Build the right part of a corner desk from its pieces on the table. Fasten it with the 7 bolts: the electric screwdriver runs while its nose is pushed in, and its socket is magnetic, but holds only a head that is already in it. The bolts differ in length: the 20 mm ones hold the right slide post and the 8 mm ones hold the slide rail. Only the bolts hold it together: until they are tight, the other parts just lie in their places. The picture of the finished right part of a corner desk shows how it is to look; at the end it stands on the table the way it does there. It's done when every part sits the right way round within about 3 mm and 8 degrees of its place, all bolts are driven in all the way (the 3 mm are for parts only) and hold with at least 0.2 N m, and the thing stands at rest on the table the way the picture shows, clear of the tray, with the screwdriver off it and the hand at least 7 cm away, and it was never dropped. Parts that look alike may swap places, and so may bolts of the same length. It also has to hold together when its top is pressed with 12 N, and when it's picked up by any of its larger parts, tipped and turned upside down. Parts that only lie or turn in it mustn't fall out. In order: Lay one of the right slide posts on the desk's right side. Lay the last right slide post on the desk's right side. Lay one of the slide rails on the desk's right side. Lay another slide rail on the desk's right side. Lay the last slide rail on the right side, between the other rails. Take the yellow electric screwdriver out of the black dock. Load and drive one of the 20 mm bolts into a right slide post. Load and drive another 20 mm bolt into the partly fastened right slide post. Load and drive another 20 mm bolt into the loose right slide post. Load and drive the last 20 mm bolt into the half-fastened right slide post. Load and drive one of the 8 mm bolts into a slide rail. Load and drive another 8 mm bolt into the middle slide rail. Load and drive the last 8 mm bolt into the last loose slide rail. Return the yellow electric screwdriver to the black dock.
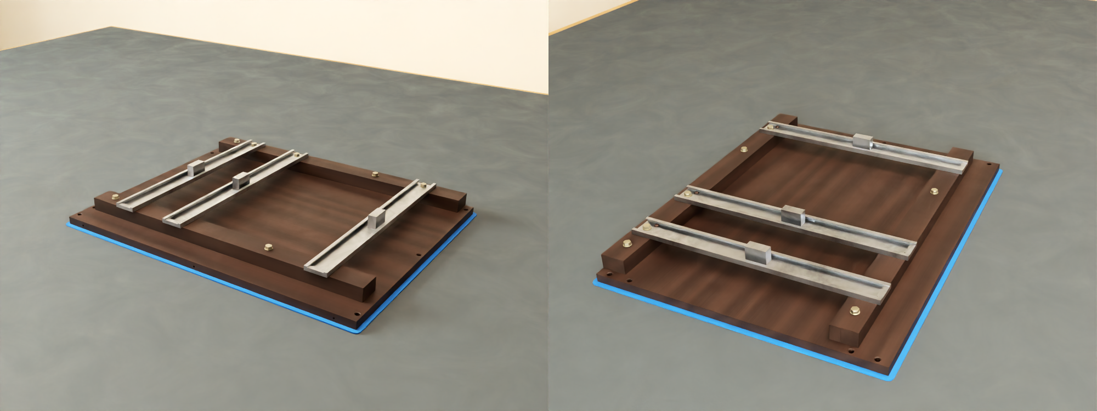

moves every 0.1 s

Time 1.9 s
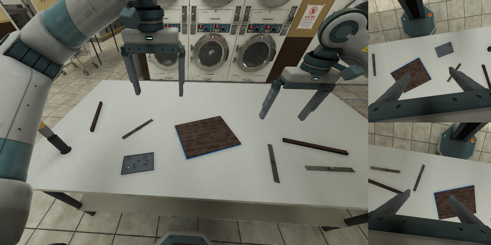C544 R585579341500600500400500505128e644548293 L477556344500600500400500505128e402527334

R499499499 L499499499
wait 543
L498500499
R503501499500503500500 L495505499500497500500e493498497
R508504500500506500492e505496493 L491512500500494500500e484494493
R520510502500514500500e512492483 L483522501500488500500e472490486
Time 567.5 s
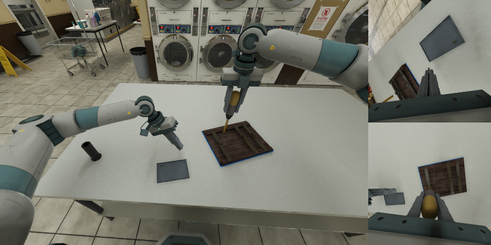C544 R544588362500600499600500495035e615532318 L493634347553584487418555516002e380580320

R431480511 L495491519477473489500
R431479511 L495491520476474490500
R432480512 L495490520475475490500
R432480513 L495491519474476490500
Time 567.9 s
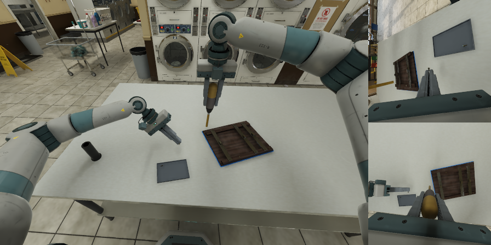C544 R522582366500600499600500495035e596528327 L492632354567573484426563477002e376583316

R433481514 L494491519472477490500
R433480514 L494492519471478490500
R435481513 L494491519471480491500
R439484511 L495492519470481491500
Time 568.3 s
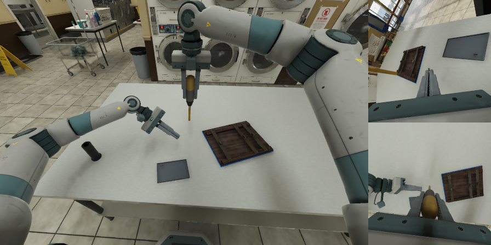C544 R500576371500600499600499495035e575524332 L490629360578559481443557441002e376587313

R450491508 L495491519470482491500
R462499505 L495491519469483491500e508510500
R477505502 L495490520468484492500
R489508500 L496490520467486492500
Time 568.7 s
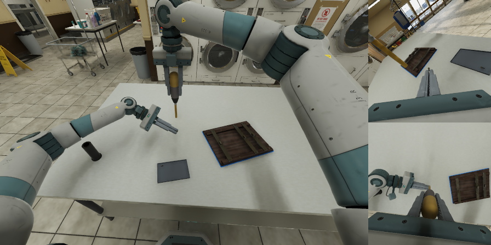C544 R486576373500600499600499495035e560523333 L488627367587544479461537416002e378591313

R497506499 L496490519468488492500
L496490517471490493500
L496491513476492494500
R501498498 L497492508482494496500
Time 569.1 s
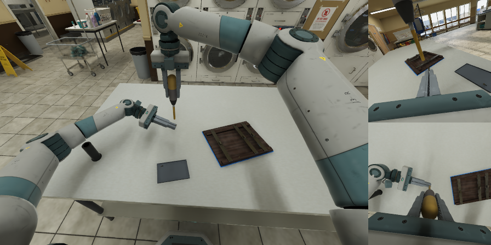C544 R485578373500600500600500495035e559524333 L486625372593529477474509404002e381594314

L498495504489496497500
hold
hold
hold
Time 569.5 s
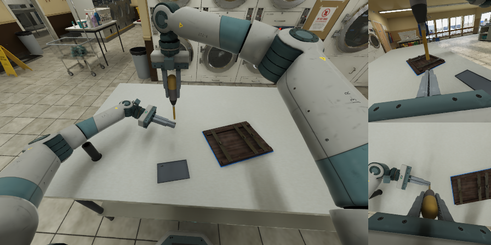C544 R485578373500600500600500495035e559524333 L485624374594524478477500403002e382595314

hold
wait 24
R501500499
R501504499
R501510499
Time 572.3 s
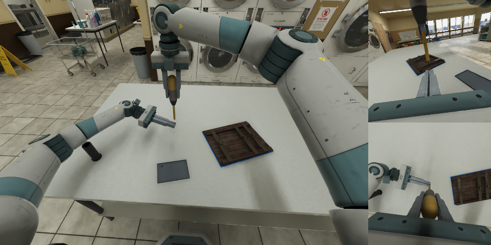C544 R485579373500600500600500495035e559525334 L485624374594524478477500403002e382595314

R501515500
R501516500
R501515500
R502511499
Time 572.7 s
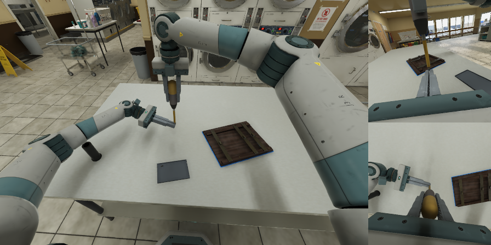C544 R485585374500600500600500495035e560528334 L485624374594524478477500403002e382595314

R502507499 L501498499
hold
hold
hold
R500499498
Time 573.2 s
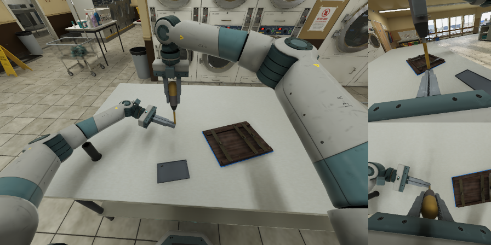C544 R485586374500600500600500495035e560529334 L485624374594525478477500403002e382595314

hold
R501499497
hold
R503500498
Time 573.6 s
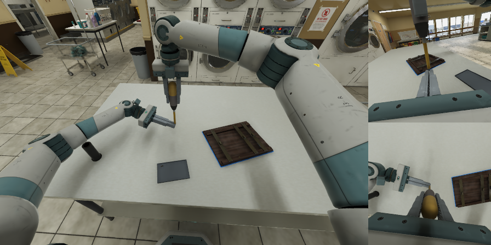C544 R485586373500600500600500495035e560529334 L485624374594525478477500403002e382595314

R503500498
hold
R502499498500505500500 L500497499
R501499498500513500500
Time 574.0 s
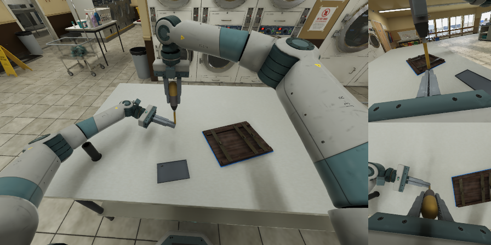C544 R485586373500600500600500493035e561529334 L485624374594525478477500403001e382595314

R501499499500525500500
R501500499500537499500
R501500499500546499500
R501500499500551499500
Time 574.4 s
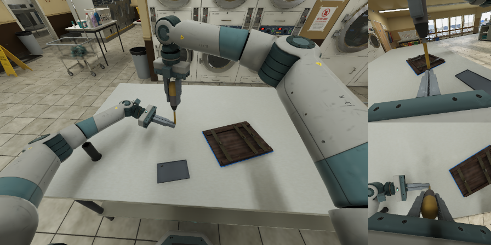C544 R485586374500600500589500454035e561528334 L485624374594525478477500403002e382595314

R501499499500553500500
R501499499500553500500
R501499499500553500500
R501499499500553500500
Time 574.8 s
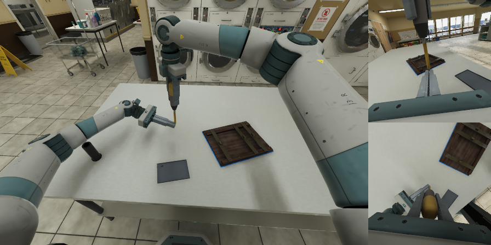C544 R485586374500600500549500413035e561526334 L485624374594525478477500403001e381595314

R500499499500548500500
R501499499500540500500
R501499498500528500500
hold
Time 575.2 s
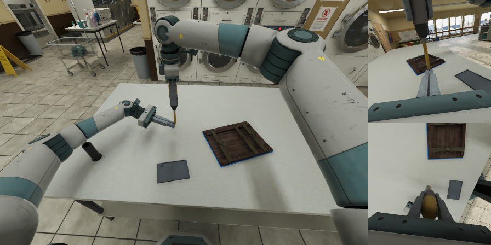C544 R485586374501600500509500400035e560524333 L485624374594525478477500403001e382595314

hold
hold
hold
hold
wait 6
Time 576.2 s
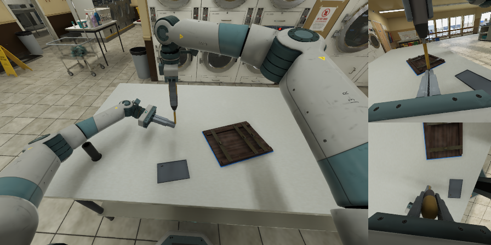C544 R485586374501600500506500400035e560524333 L485624374594525478477500403002e382595314

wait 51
R501500498
hold
hold
hold
L501498499500500500515
L501498499500500500508
hold
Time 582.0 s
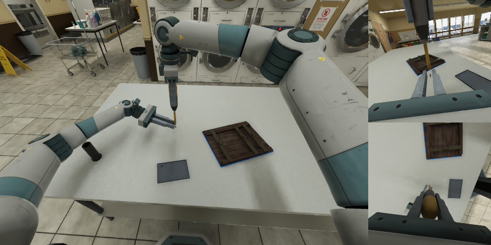C544 R485587374501600500506500400035e560525334 L485623374594525478477500403016e382595314

hold
hold
hold
hold
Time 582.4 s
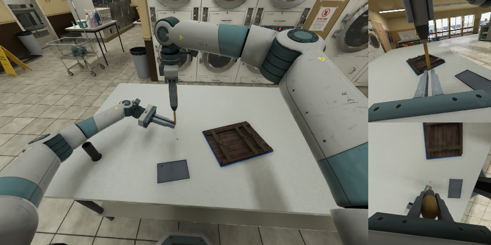C544 R485587374501600500506500400035e560525334 L485623374594525478477500403010e382595314

hold
hold
L499498499
R502496499 L496498499
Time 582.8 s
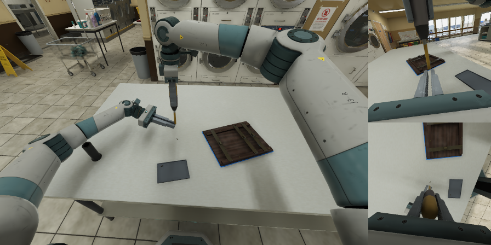C544 R485587374501600500506500400035e560525334 L485623374594525478477500403010e382595314

R505494498 L491498498499500502500
R509492497500498500500 L488499496499500505500
R519493494500493500500 L487502490498500512500
R531496491500488500500 L487506482498499519504
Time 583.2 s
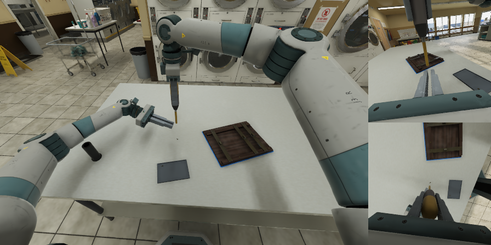C544 R488585373501600500508500400035e563524333 L482624373593529478477498403010e379592313

R545499486500482501500 L490508474496499527500
R557502483500479501500 L491510468496498532497
R563504480500476500500 L493512464496497535500e484450507
R566506480499474500500e562508486 L492514462496496537500
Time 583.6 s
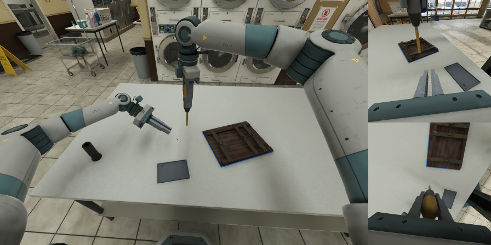C544 R503586369500600501529501404035e580525331 L479627364580555477482487403011e372580313

R565507480499473500500 L490514463497495537500
R565508480499473500500 L487513463498494537500
R565508481500474500500 L487512464499493537500
R566508481500474499500 L488511464500492537500
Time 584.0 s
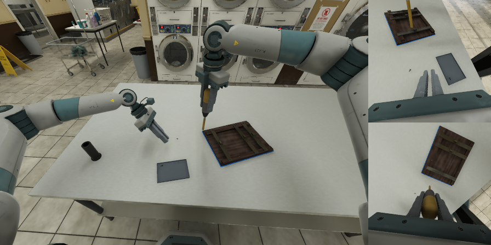C544 R523588364500600500555500417035e600527326 L475631353554582479495479402011e371564317

R565509482500474499500 L488510464501491538505
R565510482499474499500 L488509464502490537500
R564510482499474500500 L487509464504490537500
R565509481499474500500e552513465 L486509464505490536500e551472531
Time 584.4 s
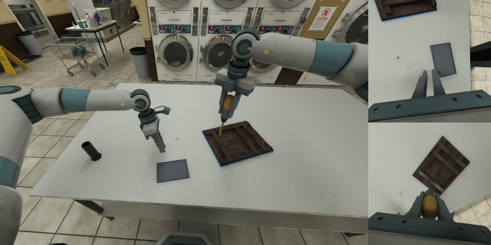C544 R544592358500600500577500436035e618532317 L471635342519597484513482403016e380553325

R566508480500473500500 L486510466506491534500
R567507478500473500500 L487511469506491531500
R566507478500473500500 L490513474506493524500
R565507479500474500500 L493514481504495518503
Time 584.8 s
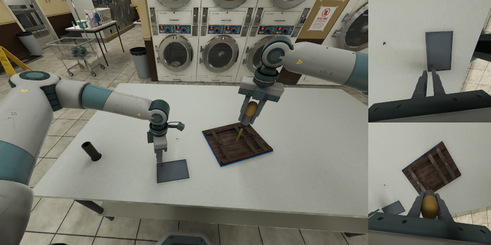C544 R565595352500600500592500461035e634536304 L467639332486599491527495404016e395548334

R562508481500475499500 L496513489
R558510484500477499500e533511459 L498512494501499505496
R547512487500481499500
R534513491500485499500 L499504498
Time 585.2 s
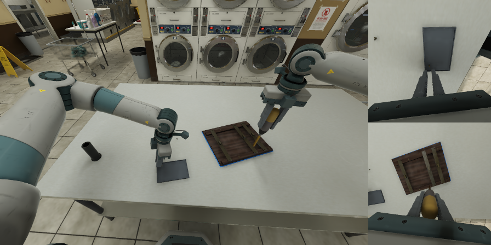C544 R584599347500600500599500486035e646540290 L466643329477597493529500404014e401550336

R520513494
R510510497500495500500
R503506499
R500502499500499500500
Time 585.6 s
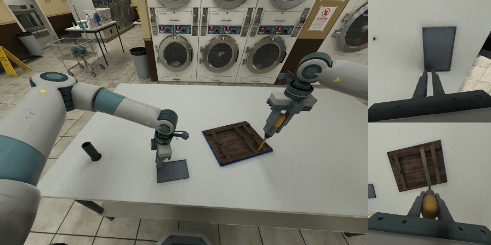C544 R589604346500600500600500495035e649543286 L466644329477597493529500404014e402550336

hold
hold
hold
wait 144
L500499502500502499500
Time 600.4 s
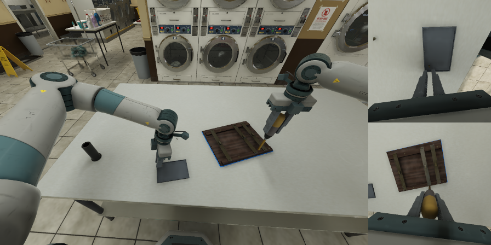C544 R589604346500600500600500495035e649543286 L466644329477597493529500404014e402550336

L502499506499505499500
L506499514498510497500
L510499522498516496500
L514498532497522494500
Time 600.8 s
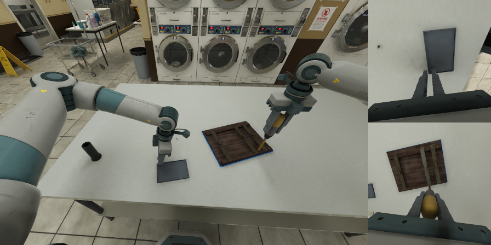C544 R589604346500600500600500495035e649543286 L469644334479598493518497402014e402550336

L516497540497528492500
L517496546497531491500
L518495549498533491500
L517494550498533491500e508498503
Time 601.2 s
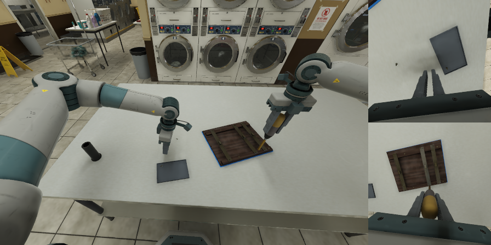C544 R589604346500600500600500495035e649543286 L474643348486599495484493402014e403550337

L517494550499534491500
L518493549500534491500
L520494547501534492500
L519497542501531493500
